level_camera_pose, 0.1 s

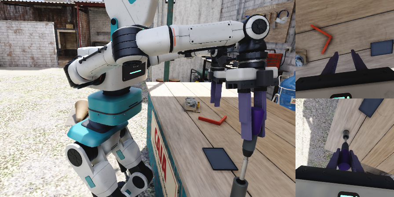R 278 230 443, 9 97 -23, 92 0 38, 36. L 355 316 936, 5 100 -3, 2 -3 -100, 50. Base. Camera 479, 1 31 95, 100 -3 0
R569558361509597477592500538036 L589579484505600497502497400050 B500500500

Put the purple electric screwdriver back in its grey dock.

R569559361509597477592500538026
